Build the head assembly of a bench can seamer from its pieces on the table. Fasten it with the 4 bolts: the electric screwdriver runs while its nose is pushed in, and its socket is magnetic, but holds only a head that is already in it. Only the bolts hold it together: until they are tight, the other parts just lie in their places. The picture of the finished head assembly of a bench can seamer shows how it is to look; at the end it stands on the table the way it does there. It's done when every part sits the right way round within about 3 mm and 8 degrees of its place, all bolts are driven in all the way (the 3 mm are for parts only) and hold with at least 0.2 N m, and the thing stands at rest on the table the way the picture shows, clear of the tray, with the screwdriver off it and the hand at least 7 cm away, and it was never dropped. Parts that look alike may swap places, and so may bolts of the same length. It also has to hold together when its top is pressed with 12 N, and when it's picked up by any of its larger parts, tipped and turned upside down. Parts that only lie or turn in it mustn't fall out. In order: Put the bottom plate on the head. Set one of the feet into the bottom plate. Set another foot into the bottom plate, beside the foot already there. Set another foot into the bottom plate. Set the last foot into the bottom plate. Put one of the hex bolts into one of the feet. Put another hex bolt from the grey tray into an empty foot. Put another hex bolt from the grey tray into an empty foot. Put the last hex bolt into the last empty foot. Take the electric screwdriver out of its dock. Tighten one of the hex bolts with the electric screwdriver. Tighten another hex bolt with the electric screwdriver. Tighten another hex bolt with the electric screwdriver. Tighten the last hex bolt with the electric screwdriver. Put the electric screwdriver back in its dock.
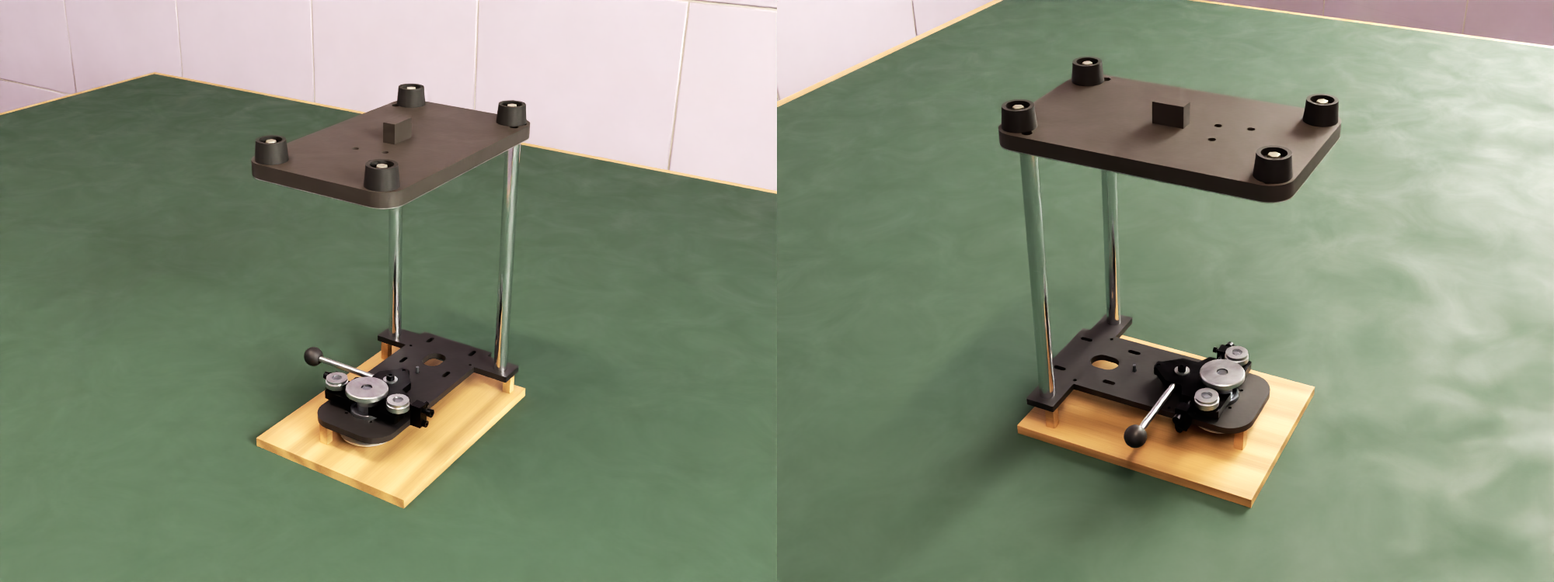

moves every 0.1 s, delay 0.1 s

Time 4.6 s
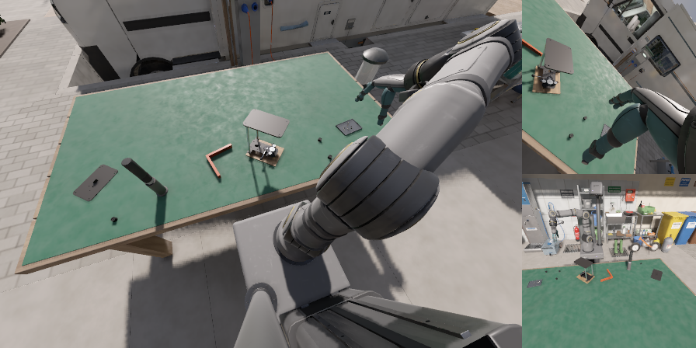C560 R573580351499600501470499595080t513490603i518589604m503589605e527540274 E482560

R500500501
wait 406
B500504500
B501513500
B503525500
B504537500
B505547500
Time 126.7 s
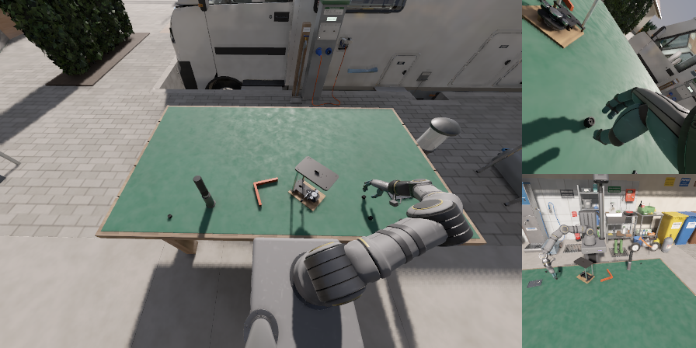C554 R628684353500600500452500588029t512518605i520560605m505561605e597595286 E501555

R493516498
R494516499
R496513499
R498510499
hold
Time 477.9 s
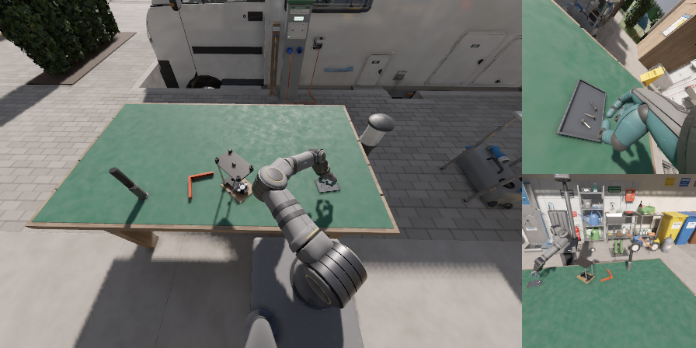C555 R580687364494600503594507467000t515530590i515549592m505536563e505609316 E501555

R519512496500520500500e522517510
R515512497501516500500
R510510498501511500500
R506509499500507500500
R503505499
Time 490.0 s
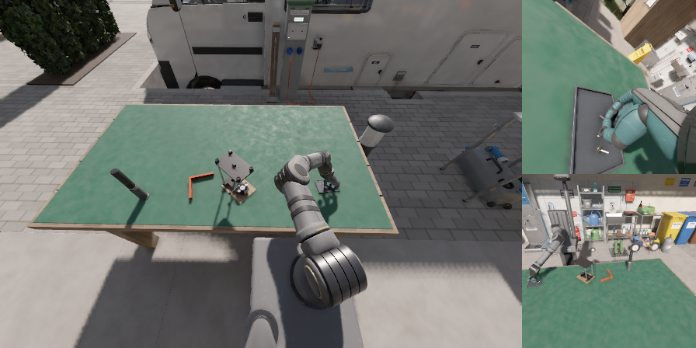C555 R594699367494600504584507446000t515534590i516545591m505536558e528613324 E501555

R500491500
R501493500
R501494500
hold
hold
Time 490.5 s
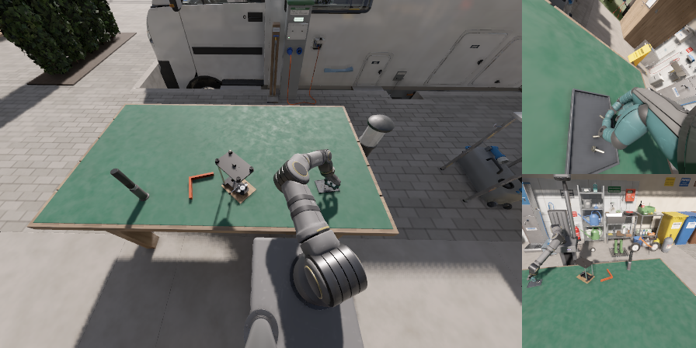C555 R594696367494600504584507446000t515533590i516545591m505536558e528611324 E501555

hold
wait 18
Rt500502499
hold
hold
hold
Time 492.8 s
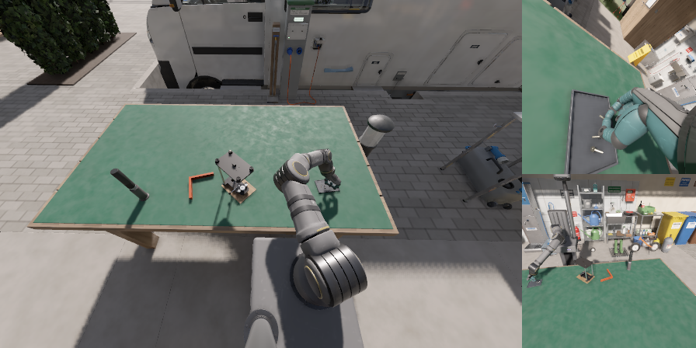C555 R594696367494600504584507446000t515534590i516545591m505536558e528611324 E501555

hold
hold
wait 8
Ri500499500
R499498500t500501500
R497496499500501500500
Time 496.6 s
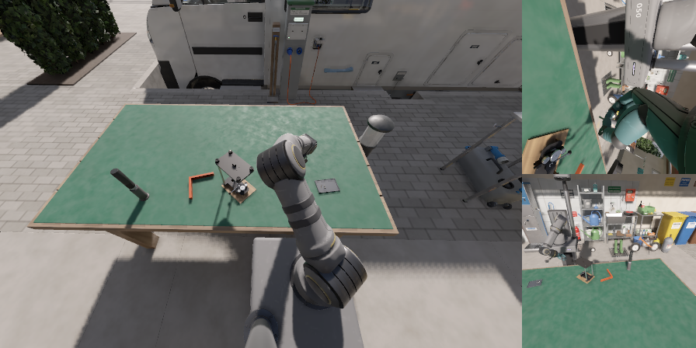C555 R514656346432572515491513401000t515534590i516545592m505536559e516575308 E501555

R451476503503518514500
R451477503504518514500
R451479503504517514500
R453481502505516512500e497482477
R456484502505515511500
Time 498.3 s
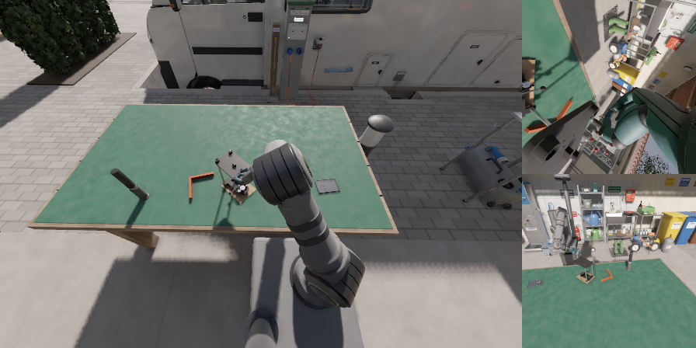C555 R480644350428546551449514415000t515534590i516544592m505536559e514562293 E501555

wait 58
R500501500
R500502499
R499504498
R499505498
R498505498
R498504499
R497502500
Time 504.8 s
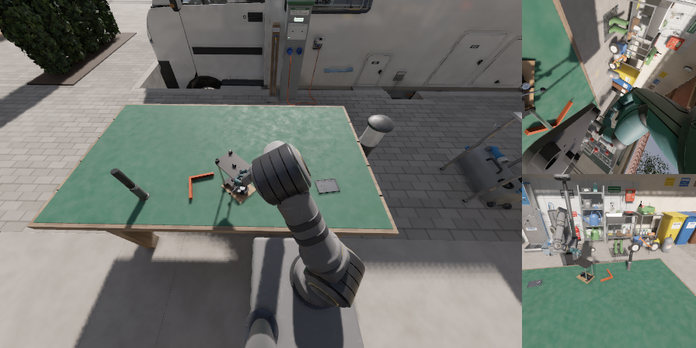C555 R479645349428546551449514415000t515534590i516544592m505536559e513562293 E501555

R497501500
hold
hold
R501500501i500499499
R502500501
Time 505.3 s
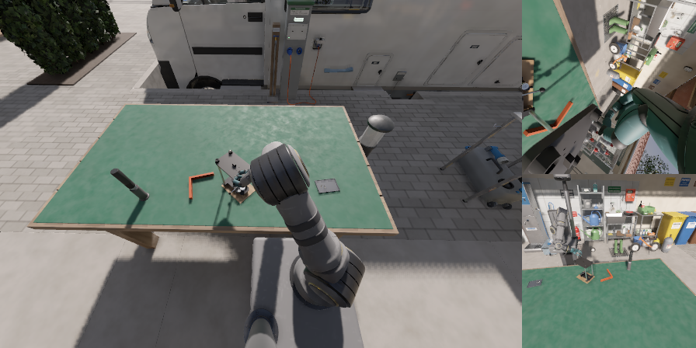C555 R478646349428546551449514415000t515534590i516544592m505536559e513563293 E501555

R504500501
R505500500
hold
R503501500
hold
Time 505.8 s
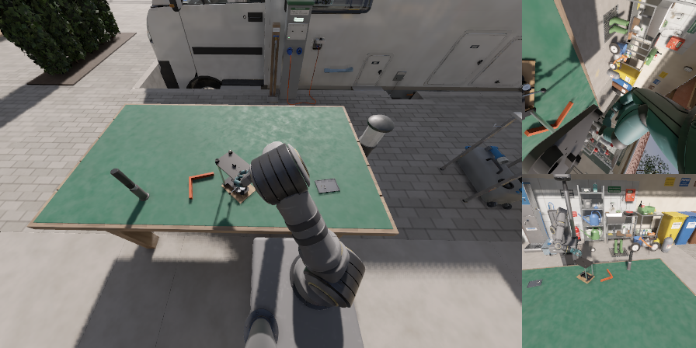C555 R479646349428546551449514415000t515534590i516544592m505536559e513563294 E501555

hold
R500500501
hold
R499500500
hold
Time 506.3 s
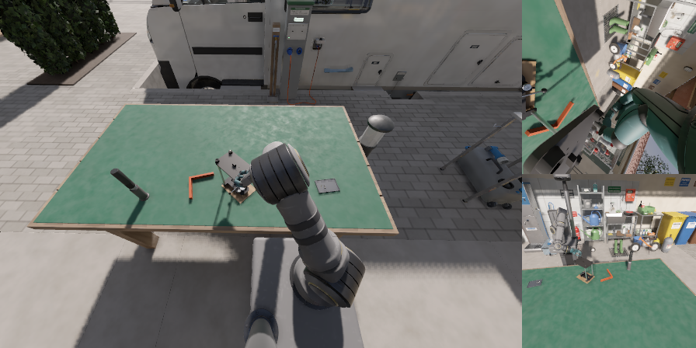C555 R479647349428546551449514415000t515534590i516544592m505536559e513563294 E501555

R499500500
hold
hold
R501501500
R502501500500500501500
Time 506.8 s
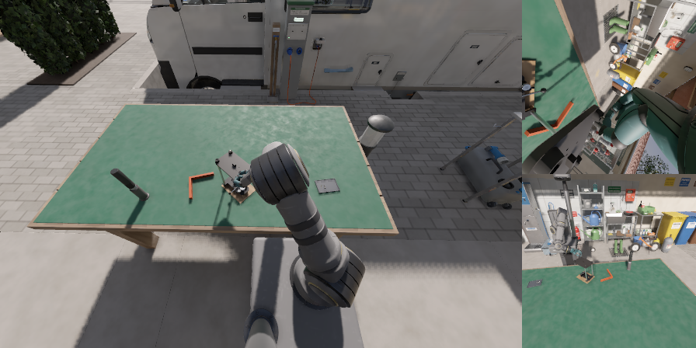C555 R478647349428546551449514415000t515534590i516544592m505536559e513563294 E501555

R503501500500500502500
R503501500500500505500
R503500501500500506500
R503500501500500507500
R503500501499500508500
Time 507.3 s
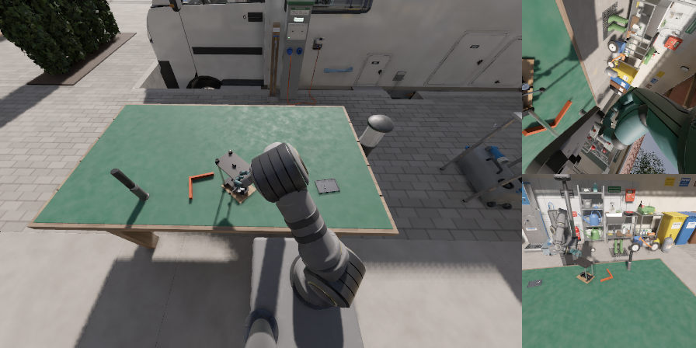C555 R479647349426543551448512415000t515534590i516545592m505536559e513564295 E501555

R503500500499500508500e499509509
R502500500499500508500
R502500500500500507500
R501500501500500506500i500499500
hold
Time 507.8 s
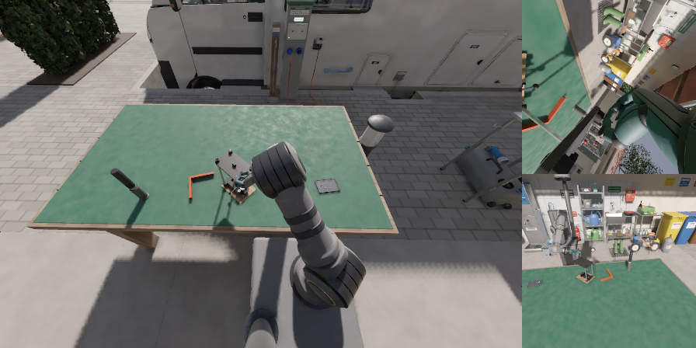C555 R479647349422535551447506415000t515534590i516545591m505536559e513567299 E501555

hold
R501500500
hold
Ri500499499
hold
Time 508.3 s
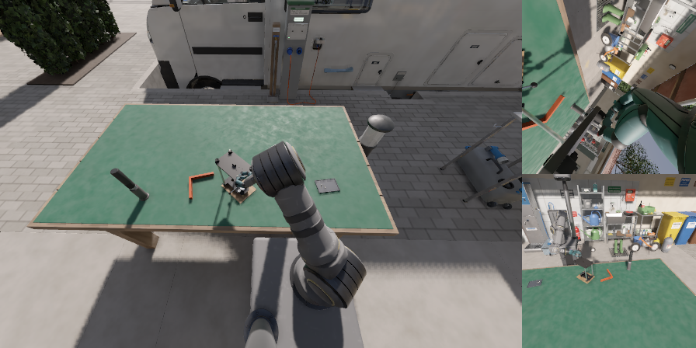C555 R480647349421534551447505415000t515534590i516544592m505536559e513568300 E501555

hold
R501499500
hold
hold
hold
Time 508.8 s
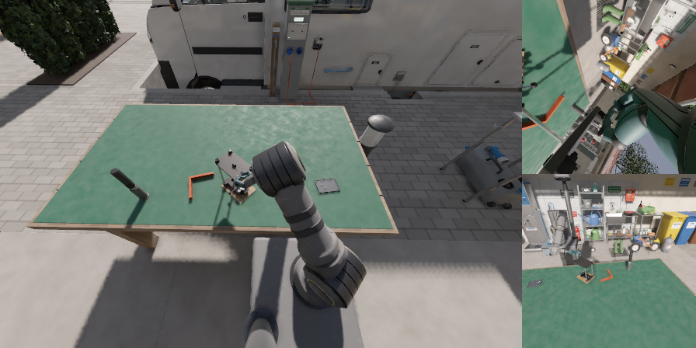C555 R480647349421534551447505415000t515534590i516544591m505536559e513568300 E501555

hold
hold
hold
hold
hold
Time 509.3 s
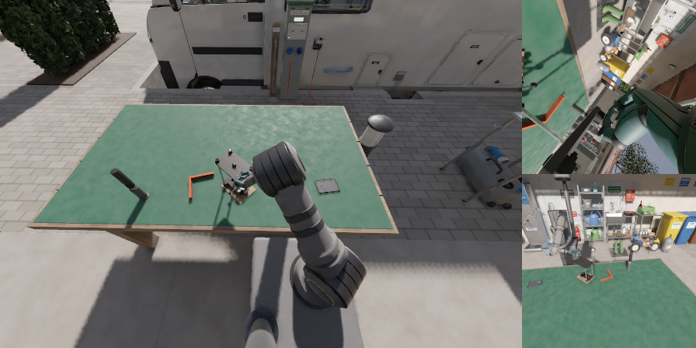C555 R480647349421534551447505415000t515534590i516544591m505536559e513568300 E501555

hold
hold
hold
hold
hold
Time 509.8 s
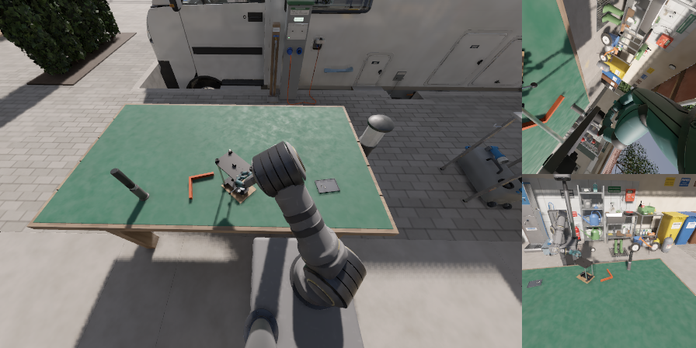C555 R480647349421534551447505415000t515534590i516544591m505536559e513568300 E501555

hold
hold
hold
hold
hold
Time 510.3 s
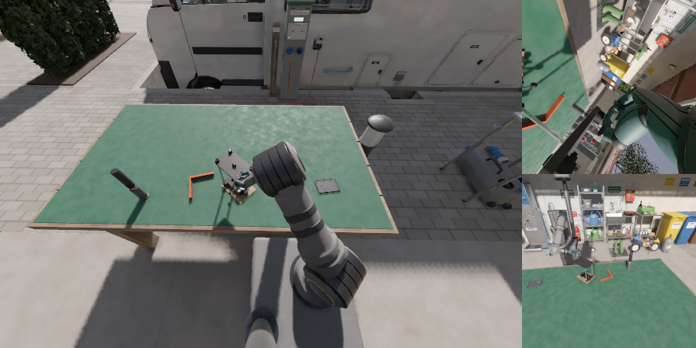C555 R480647349421534551447505415000t515534590i516544591m505536559e513568300 E501555

hold
hold
hold
hold
hold
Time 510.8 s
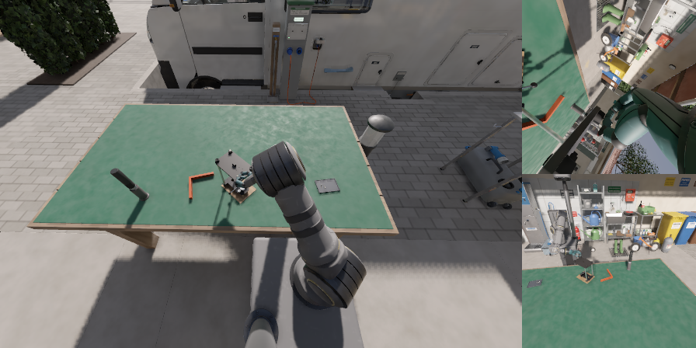C555 R480647349421534551447505415000t515534590i516544591m505536559e513568300 E501555

hold
hold
hold
hold
hold
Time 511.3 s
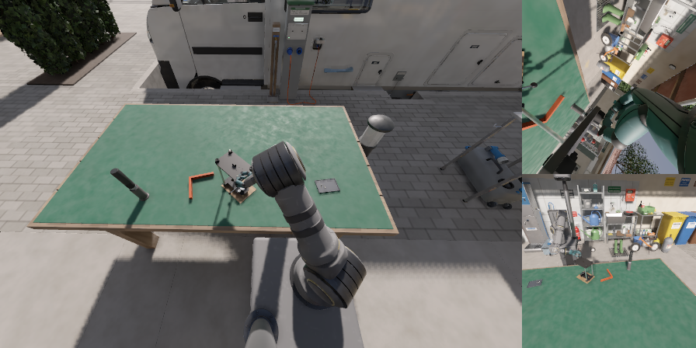C555 R480647349421534551447505415000t515534590i516544591m505536559e513568300 E501555

hold
hold
hold
hold
hold
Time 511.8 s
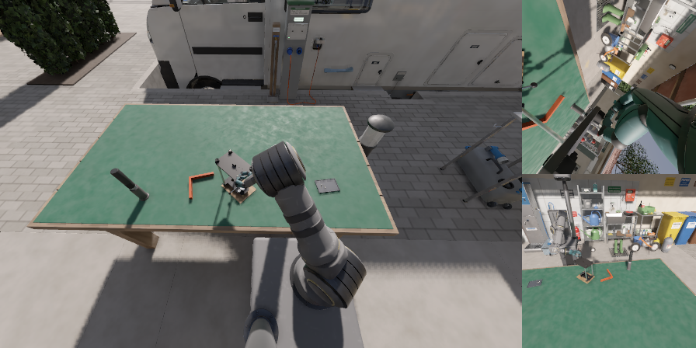C555 R480647349421534551447505415000t515534590i516544591m505536559e513568300 E501555

hold
hold
hold
hold
hold
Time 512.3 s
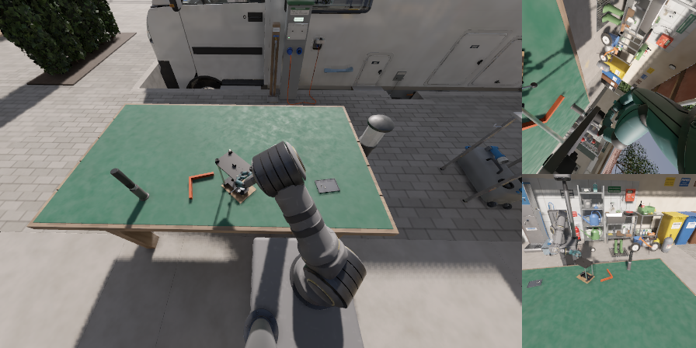C555 R480647349421534551447505415000t515534590i516544591m505536559e513568300 E501555

hold
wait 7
Ri500499500
hold
hold
hold
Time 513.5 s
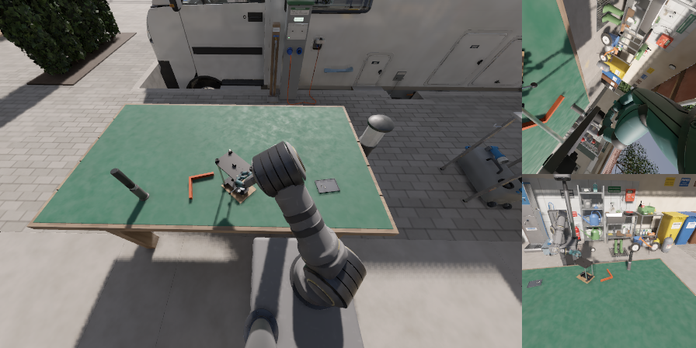C555 R480647349421534551447505415000t515534590i516544592m505536559e513568300 E501555

hold
hold
hold
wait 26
Ri500499499
hold
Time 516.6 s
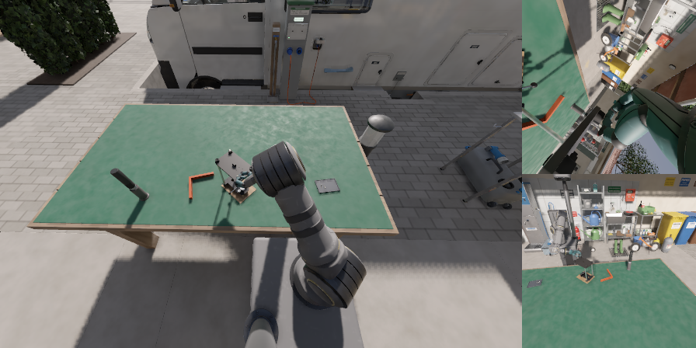C555 R480647349421534551447505415000t515534590i516544592m505536559e513568300 E501555

hold
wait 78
R501499500
R501498500
R501495500
R501493500
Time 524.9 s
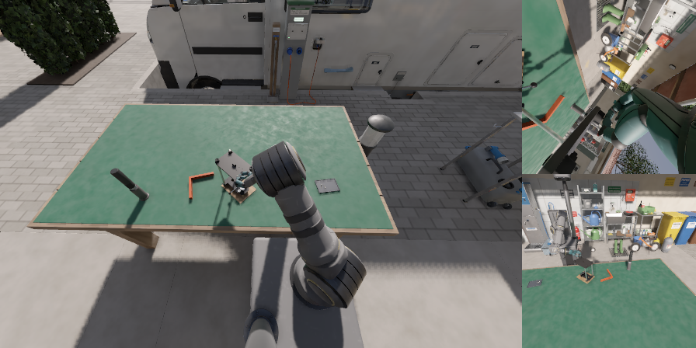C555 R480647349421534551447505415000t515534590i516544592m505536559e513567300 E501555

R501491500
R501490500
R501492500
R500493501
hold
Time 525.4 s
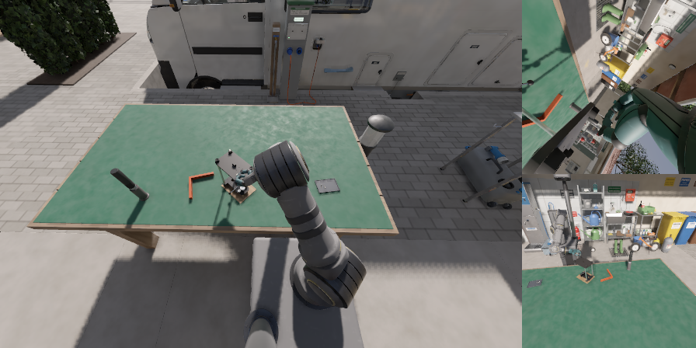C555 R480644349421534551447505415000t515534590i516544592m505536559e514565298 E501555

hold
R501499500
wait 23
R502499500
R505499500499499500500
R511500500498497498500
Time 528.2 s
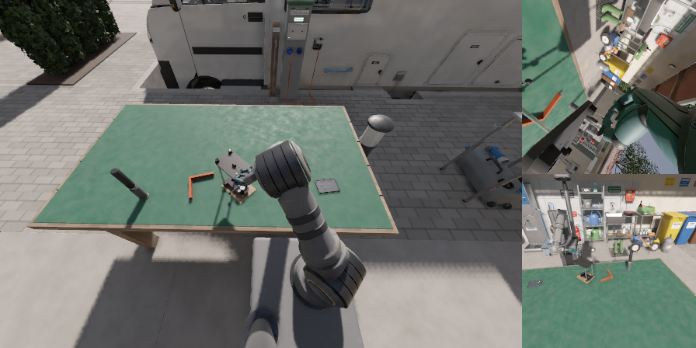C555 R480643349421534551447505415000t515534590i516544592m505536559e514565298 E501555

R518502500497494496500
R525505500496491494500
R533508500496489492500e501511514
R540512500495486490500e506514519
R546516500495484488500e513513522
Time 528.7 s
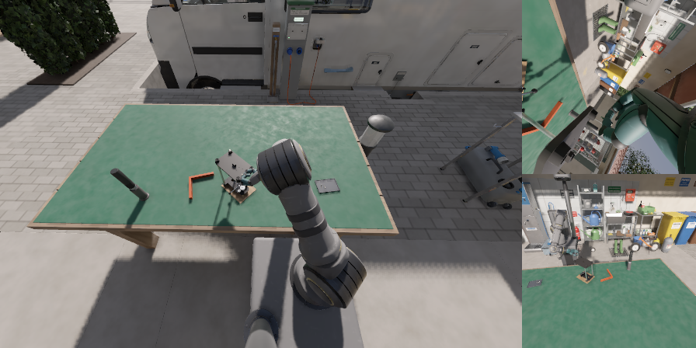C555 R486644349419540543454504411000t515534590i516544592m505536559e516566301 E501555

R550519499494482487500e520512524
R553519498495481486500
R554520498495481485500i500499500e522513522
R554520499496481485500
R554520500497481484500
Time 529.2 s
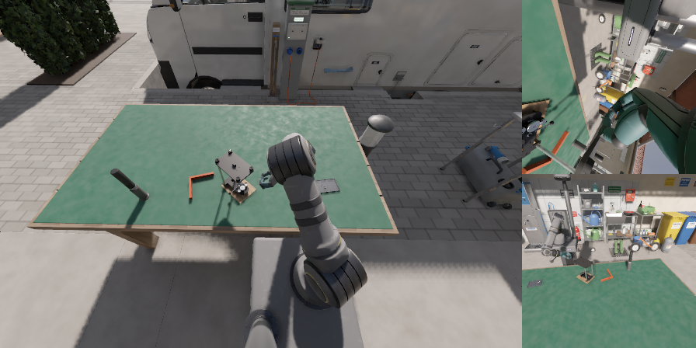C555 R505652347420556521477504403000t515534590i516544591m505536559e521572309 E501555

R554521500498481484500
R553521500499481484500
R552521499500480484500
R551521500501480484500
R551521502501480484500
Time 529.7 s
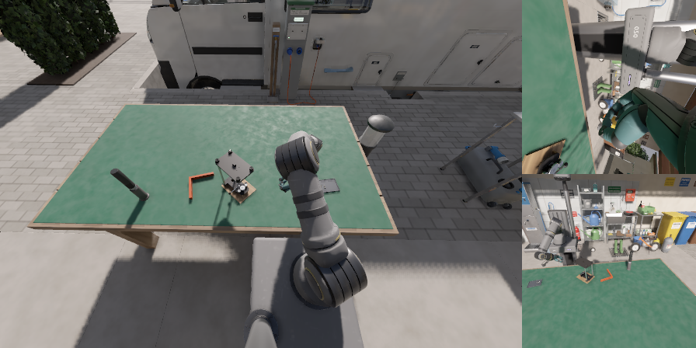C555 R526661346430572500503503400000t515534590i516544592m505536559e526579316 E501555

R551522506502481484500
R551522510503481484500
R550522513504480485500
R549522516505480485500
R548522519506480485500
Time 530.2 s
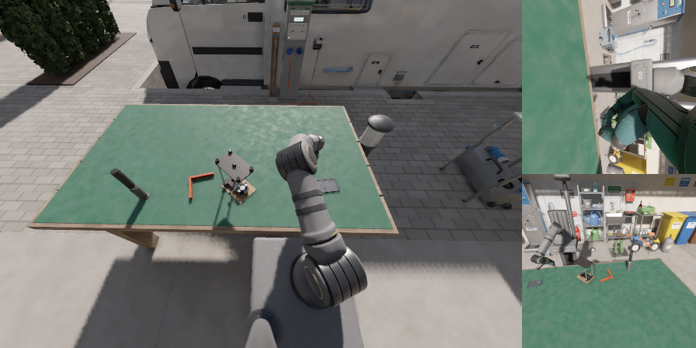C555 R546670348449585486530502405000t515534590i516543592m505536559e527588320 E501555

R547523521507480485500
R547522521508480486500e501525506
R548522521508480486500
R549522521509480486500
R550523522510480487500
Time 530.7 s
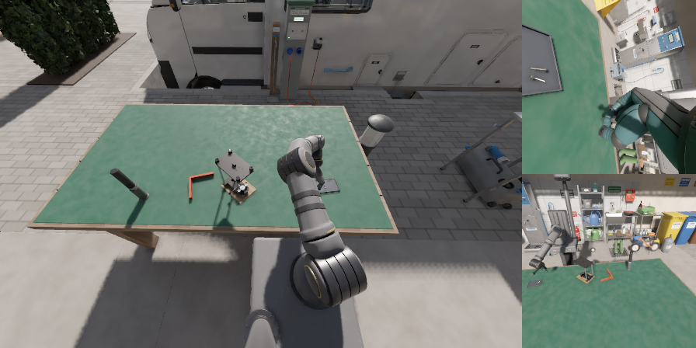C555 R565678355470594482554501416000t515534590i516543592m505536559e529597323 E501555

R549523522511480487500
R548523522511480488500
R545522522512481489500
R541522520511482491500
R536520516510485492500
